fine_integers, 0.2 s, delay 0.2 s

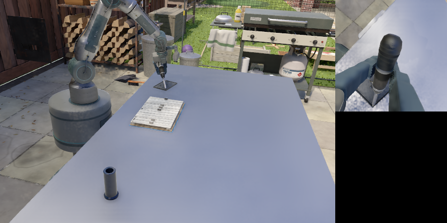R 381 416 72, 3 36 -93, 91 37 17, 26. Base. Camera 831 -1269 668, -21 87 -45, 97 26 4
38093,41638,7243,-16012,-24562,-4771,2640,0,0,0

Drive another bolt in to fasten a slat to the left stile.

38199,41342,7953,-16033,-24581,-4695,0,-3,-2,0
